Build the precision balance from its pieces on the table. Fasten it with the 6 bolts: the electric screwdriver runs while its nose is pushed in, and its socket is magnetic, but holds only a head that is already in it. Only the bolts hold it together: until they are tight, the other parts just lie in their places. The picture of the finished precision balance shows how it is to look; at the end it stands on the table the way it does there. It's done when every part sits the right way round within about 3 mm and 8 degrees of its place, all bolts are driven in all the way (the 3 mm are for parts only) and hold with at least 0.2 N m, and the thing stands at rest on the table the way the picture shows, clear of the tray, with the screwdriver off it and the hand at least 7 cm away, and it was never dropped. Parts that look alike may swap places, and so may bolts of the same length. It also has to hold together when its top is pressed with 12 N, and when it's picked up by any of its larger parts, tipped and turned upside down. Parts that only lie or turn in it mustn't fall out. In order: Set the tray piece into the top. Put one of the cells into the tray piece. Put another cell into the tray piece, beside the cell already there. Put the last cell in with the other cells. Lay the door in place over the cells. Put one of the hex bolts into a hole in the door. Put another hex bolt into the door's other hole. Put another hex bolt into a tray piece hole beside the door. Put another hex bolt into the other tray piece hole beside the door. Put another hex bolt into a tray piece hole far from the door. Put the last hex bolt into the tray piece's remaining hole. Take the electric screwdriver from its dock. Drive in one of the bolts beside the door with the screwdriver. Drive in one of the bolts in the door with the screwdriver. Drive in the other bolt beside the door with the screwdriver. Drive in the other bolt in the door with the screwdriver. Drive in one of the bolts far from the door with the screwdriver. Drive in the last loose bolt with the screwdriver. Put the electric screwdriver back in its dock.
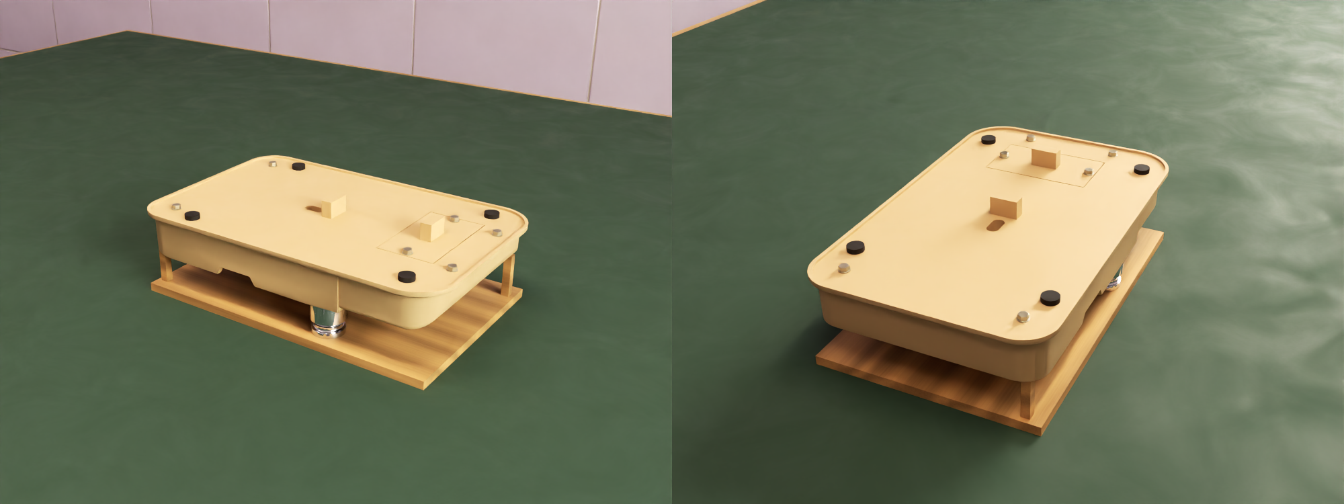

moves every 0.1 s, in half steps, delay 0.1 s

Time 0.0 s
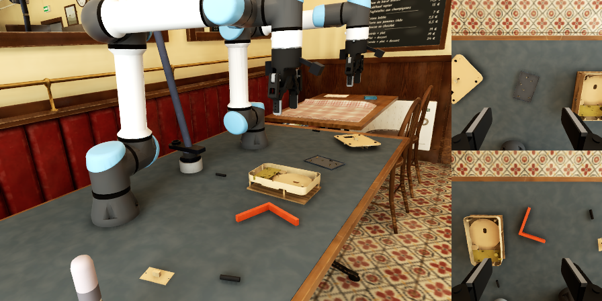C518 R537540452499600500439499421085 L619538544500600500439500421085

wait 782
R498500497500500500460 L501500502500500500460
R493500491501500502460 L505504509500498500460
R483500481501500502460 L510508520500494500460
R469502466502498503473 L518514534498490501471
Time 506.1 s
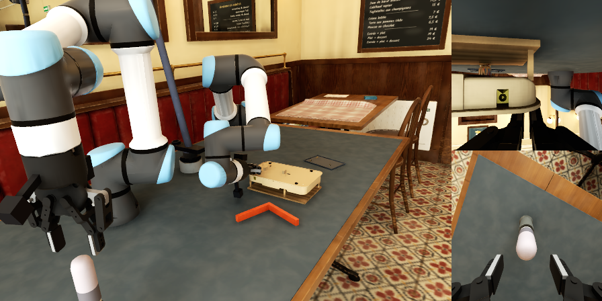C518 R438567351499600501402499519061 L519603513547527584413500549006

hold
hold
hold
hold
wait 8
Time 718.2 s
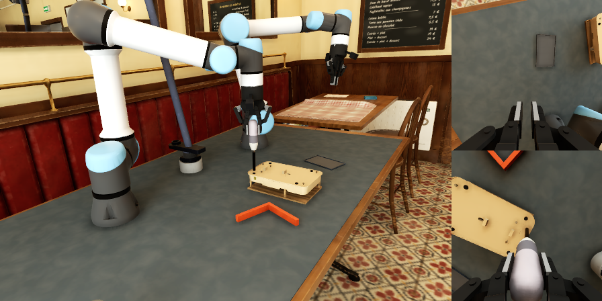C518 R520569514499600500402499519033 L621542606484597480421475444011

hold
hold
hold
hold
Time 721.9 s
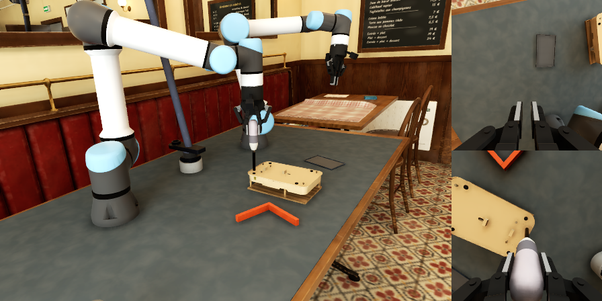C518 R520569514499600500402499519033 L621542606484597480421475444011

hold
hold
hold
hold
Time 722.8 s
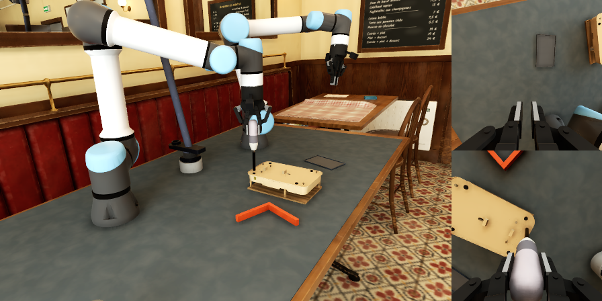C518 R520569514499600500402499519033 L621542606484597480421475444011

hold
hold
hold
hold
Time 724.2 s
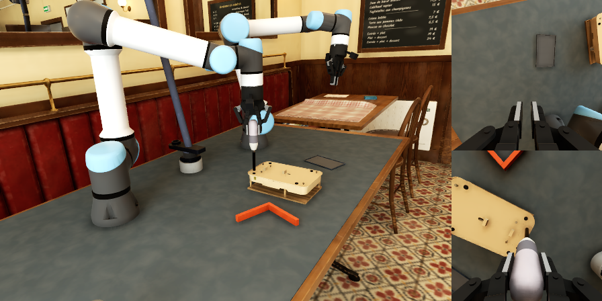C518 R520569514499600500402499519033 L621542606484597480421475444011

hold
hold
hold
hold
hold
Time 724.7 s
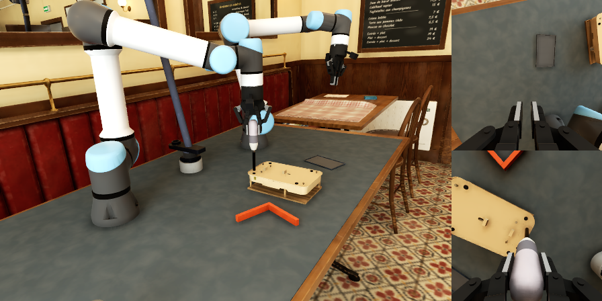C518 R520569514499600500402499519033 L621542606484597480421475444011

hold
hold
hold
hold
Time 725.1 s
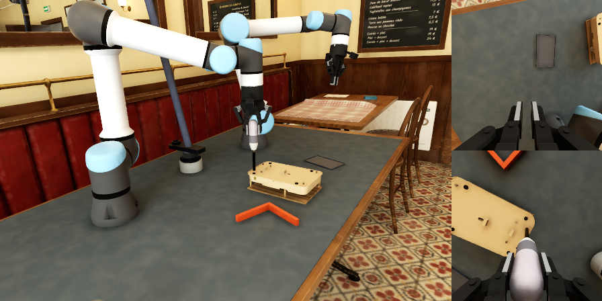C518 R520569514499600500402499519033 L621542606484597480421475444011

hold
hold
hold
hold
hold
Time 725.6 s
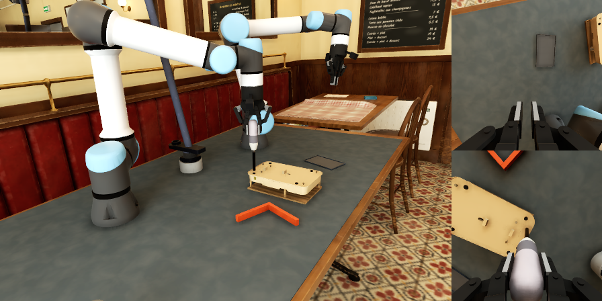C518 R520569514499600500402499519033 L621542606484597480421475444011

hold
hold
hold
hold
hold
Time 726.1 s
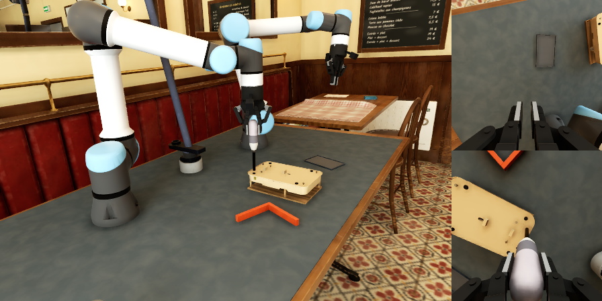C518 R520569514499600500402499519033 L621542606484597480421475444011

hold
hold
hold
hold
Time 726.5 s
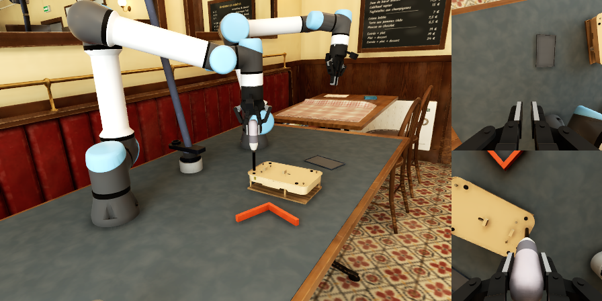C518 R520569514499600500402499519033 L621542606484597480421475444011

hold
hold
hold
hold
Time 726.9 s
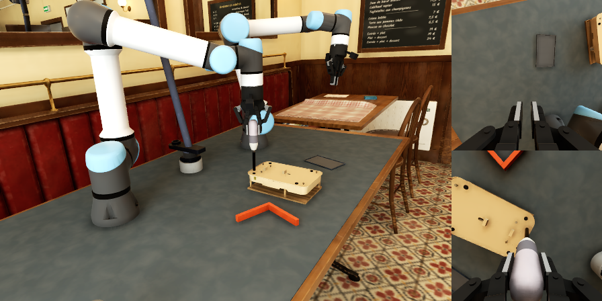C518 R520569514499600500402499519033 L621542606484597480421475444011

hold
hold
hold
hold
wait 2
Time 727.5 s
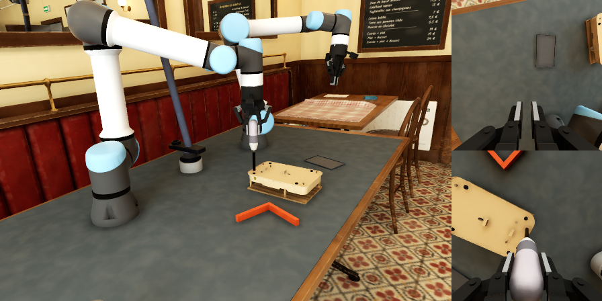C518 R520569514499600500402499519033 L621542606484597480421475444011

hold
hold
hold
hold
hold
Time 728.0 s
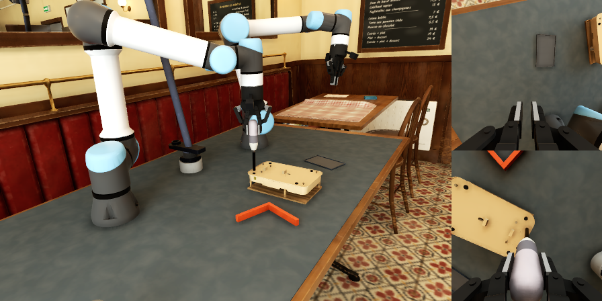C518 R520569514499600500402499519033 L621542606484597480421475444011

hold
hold
hold
hold
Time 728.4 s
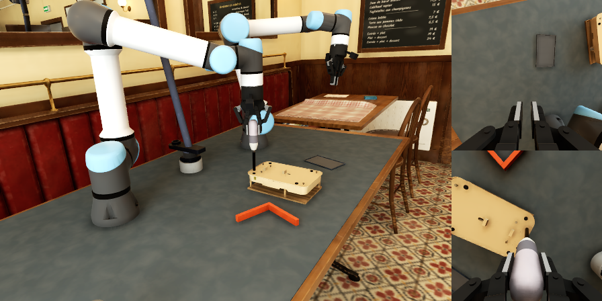C518 R520569514499600500402499519033 L621542606484597480421475444011

hold
hold
hold
hold
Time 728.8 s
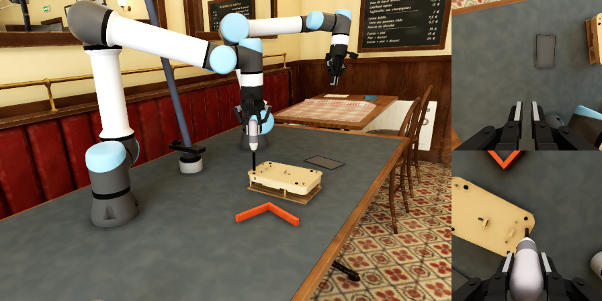C518 R520569514499600500402499519033 L621542606484597480421475444011

hold
hold
hold
hold
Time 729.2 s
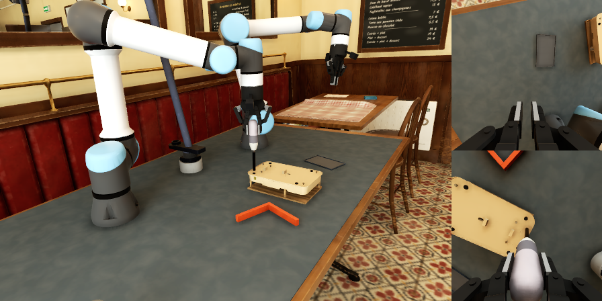C518 R520569514499600500402499519033 L621542606484597480421475444011

hold
hold
hold
hold
hold
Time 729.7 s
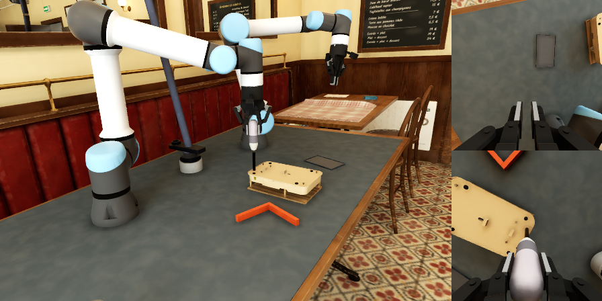C518 R520569514499600500402499519033 L621542606484597480421475444011

hold
hold
hold
hold
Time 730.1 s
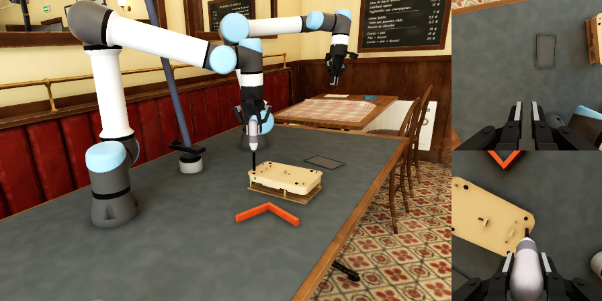C518 R520569514499600500402499519033 L621542606484597480421475444011

hold
hold
hold
hold
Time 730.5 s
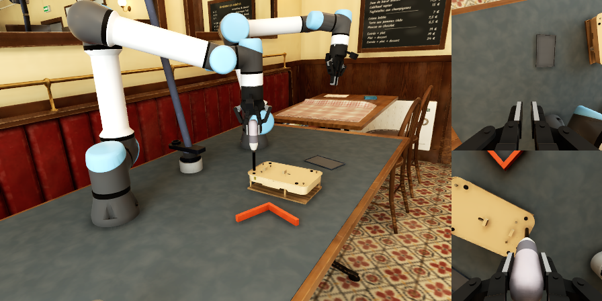C518 R520569514499600500402499519033 L621542606484597480421475444011

hold
hold
hold
hold
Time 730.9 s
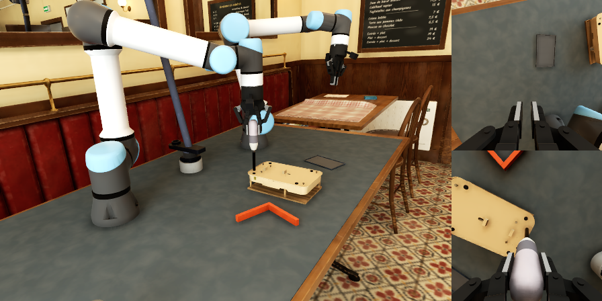C518 R520569514499600500402499519033 L621542606484597480421475444011

hold
hold
hold
hold
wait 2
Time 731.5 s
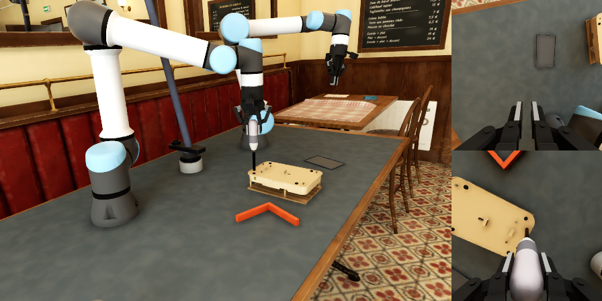C518 R520569514499600500402499519033 L621542606484597480421475444011

hold
hold
hold
hold
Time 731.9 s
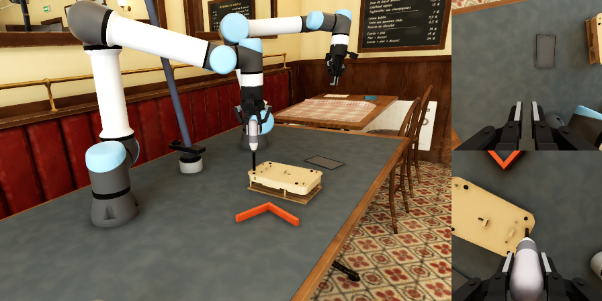C518 R520569514499600500402499519033 L621542606484597480421475444011

hold
hold
hold
hold
hold
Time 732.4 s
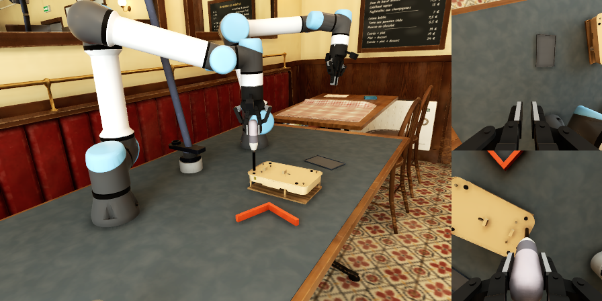C518 R520569514499600500402499519033 L621542606484597480421475444011

hold
hold
hold
hold
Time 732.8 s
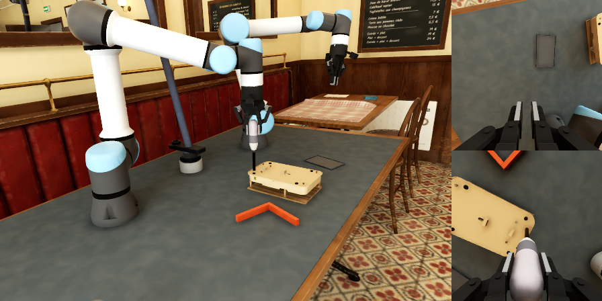C518 R520569514499600500402499519033 L621542606484597480421475444011

hold
hold
hold
hold
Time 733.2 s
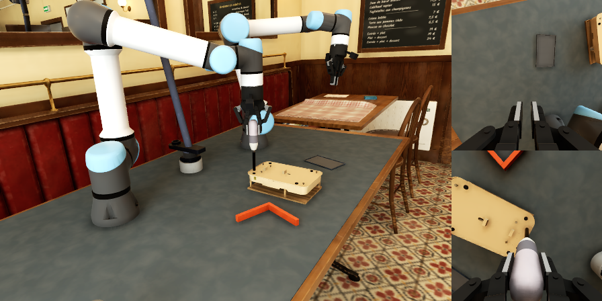C518 R520569514499600500402499519033 L621542606484597480421475444011

hold
hold
hold
hold
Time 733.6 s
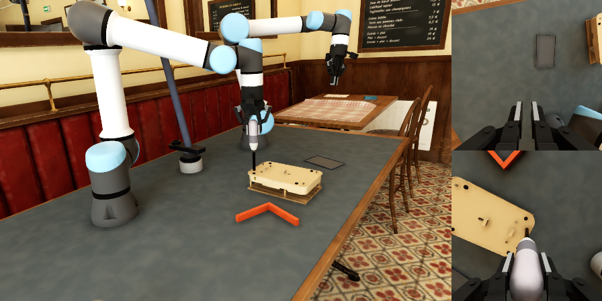C518 R520569514499600500402499519033 L621542606484597480421475444011

hold
hold
hold
hold
hold
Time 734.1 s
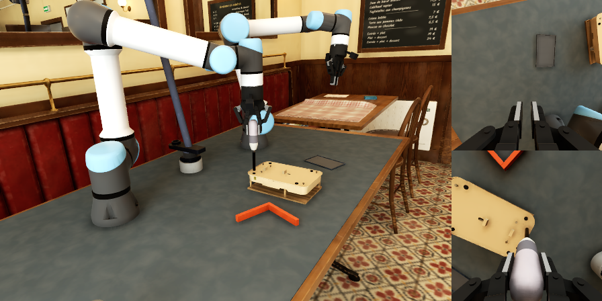C518 R520569514499600500402499519033 L621542606484597480421475444011

hold
hold
hold
hold
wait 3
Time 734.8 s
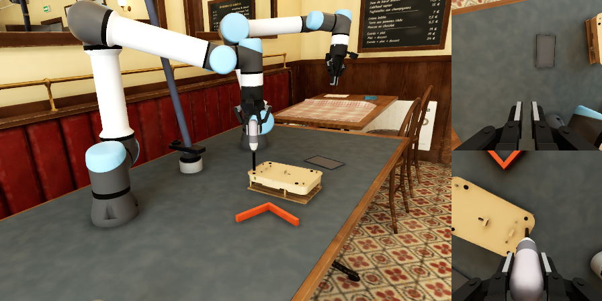C518 R520569514499600500402499519033 L621542606484597480421475444011

hold
hold
hold
hold
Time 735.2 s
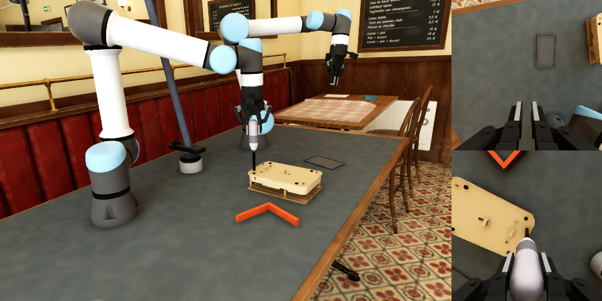C518 R520569514499600500402499519033 L621542606484597480421475444011

hold
hold
hold
hold
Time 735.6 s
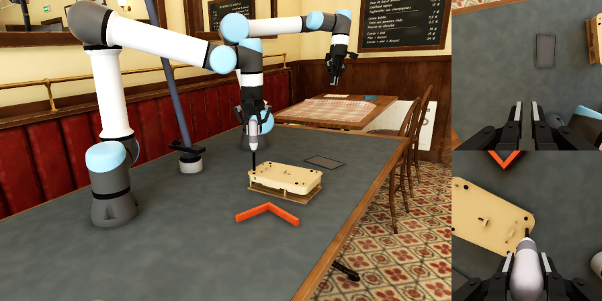C518 R520569514499600500402499519033 L621542606484597480421475444011

hold
hold
hold
hold
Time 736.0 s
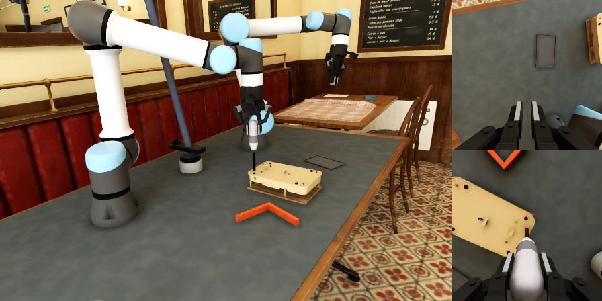C518 R520569514499600500402499519033 L621542606484597480421475444011

hold
hold
hold
hold
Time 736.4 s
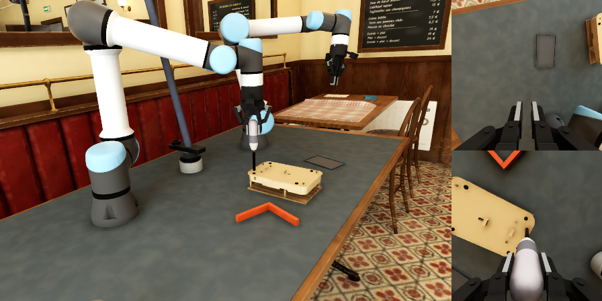C518 R520569514499600500402499519033 L621542606484597480421475444011

hold
hold
hold
hold
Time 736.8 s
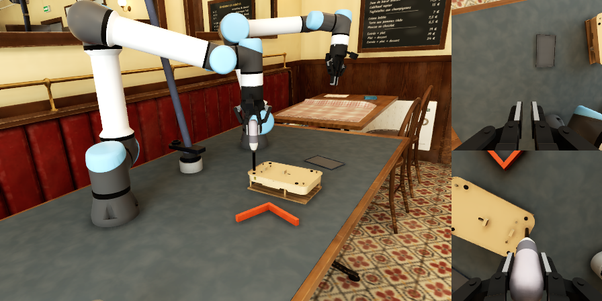C518 R520569514499600500402499519033 L621542606484597480421475444011

hold
hold
hold
hold
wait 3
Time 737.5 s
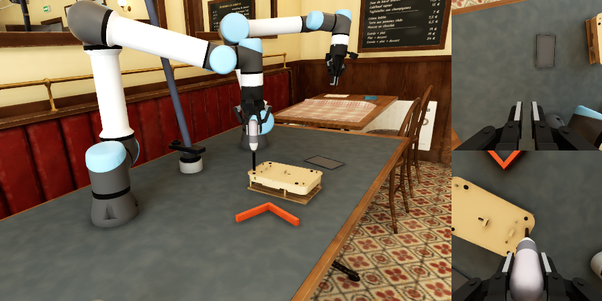C518 R520569514499600500402499519033 L621542606484597480421475444011

hold
hold
hold
hold
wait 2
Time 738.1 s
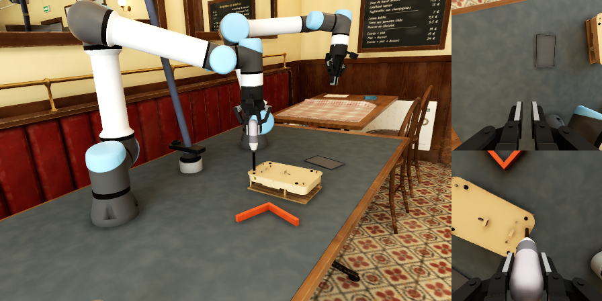C518 R520569514499600500402499519033 L621542606484597480421475444011

hold
hold
hold
hold
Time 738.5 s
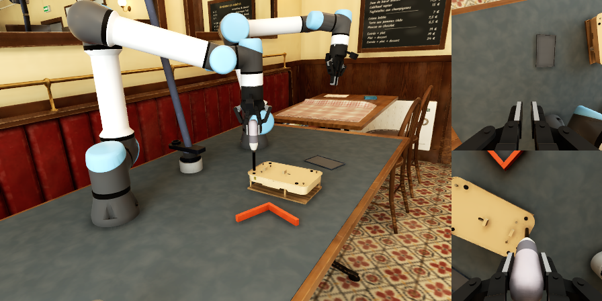C518 R520569514499600500402499519033 L621542606484597480421475444011

hold
hold
hold
hold
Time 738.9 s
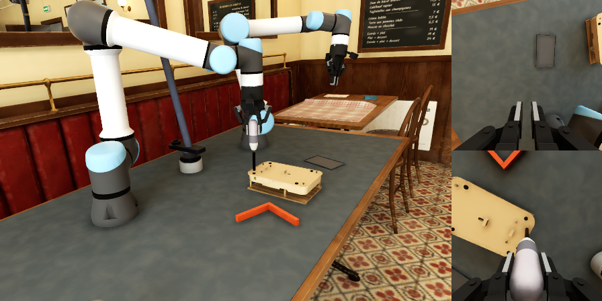C518 R520569514499600500402499519033 L621542606484597480421475444011

hold
hold
hold
hold
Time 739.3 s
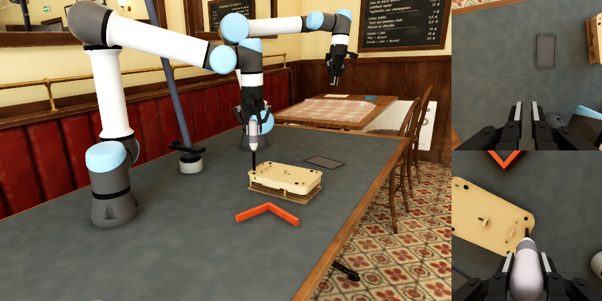C518 R520569514499600500402499519033 L621542606484597480421475444011

hold
hold
hold
hold
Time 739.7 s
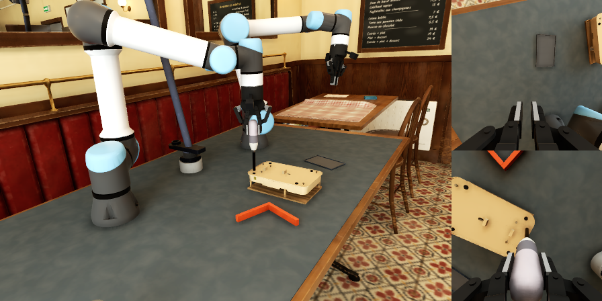C518 R520569514499600500402499519033 L621542606484597480421475444011

hold
hold
hold
hold
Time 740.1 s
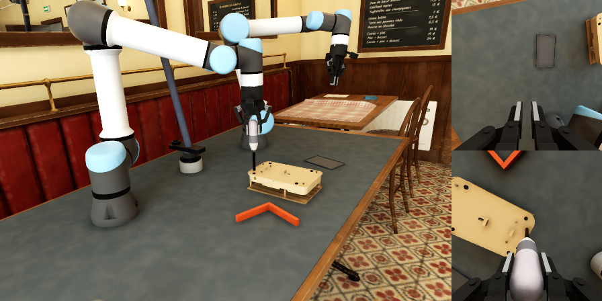C518 R520569514499600500402499519033 L621542606484597480421475444011

hold
hold
hold
hold
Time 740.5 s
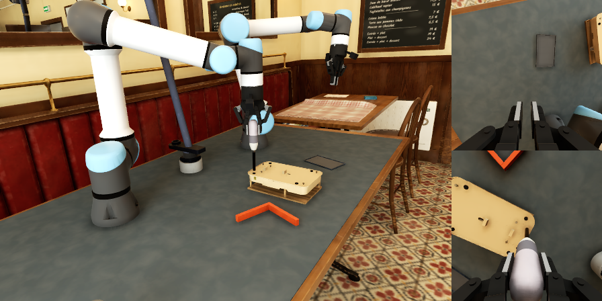C518 R520569514499600500402499519033 L621542606484597480421475444011

hold
hold
hold
hold
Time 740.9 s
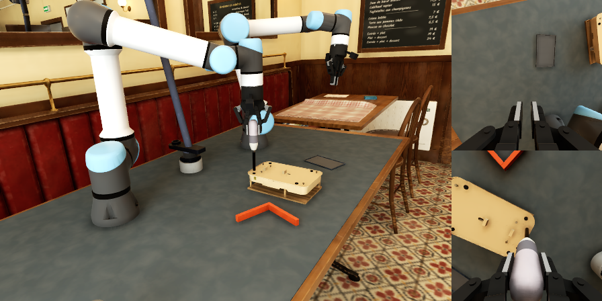C518 R520569514499600500402499519033 L621542606484597480421475444011

hold
hold
hold
hold
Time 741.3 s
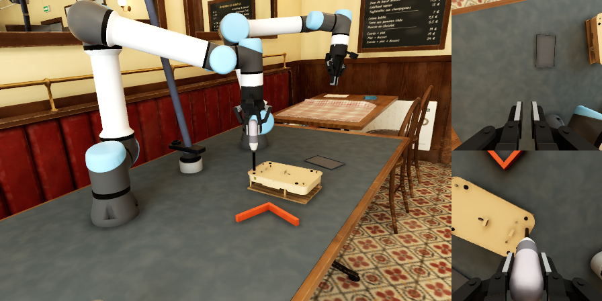C518 R520569514499600500402499519033 L621542606484597480421475444011

hold
hold
hold
hold
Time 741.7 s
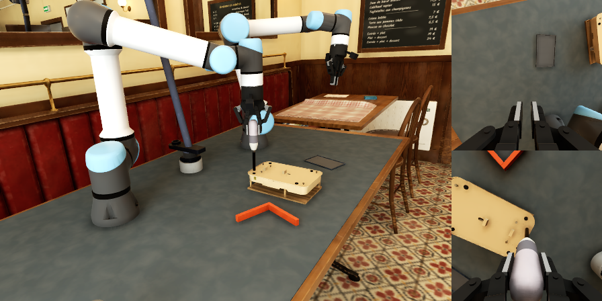C518 R520569514499600500402499519033 L621542606484597480421475444011

hold
hold
hold
hold
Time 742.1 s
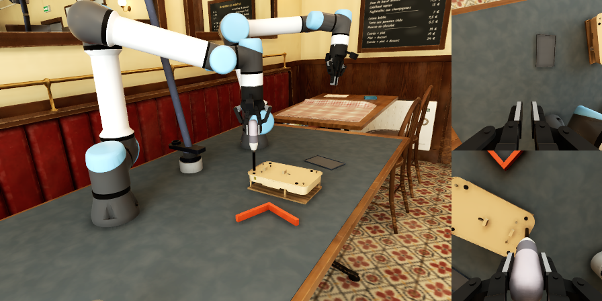C518 R520569514499600500402499519033 L621542606484597480421475444011

hold
hold
hold
hold
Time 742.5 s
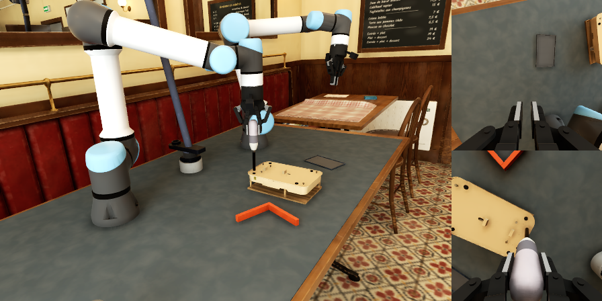C518 R520569514499600500402499519033 L621542606484597480421475444011

hold
hold
hold
hold
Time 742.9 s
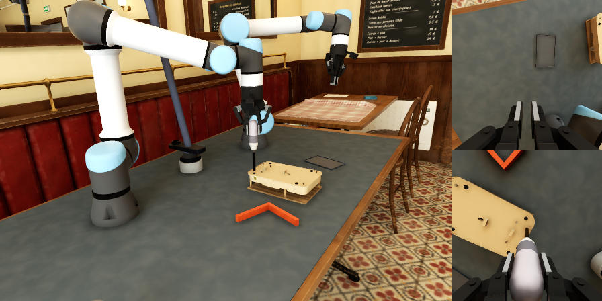C518 R520569514499600500402499519033 L621542606484597480421475444011

hold
hold
hold
hold
hold
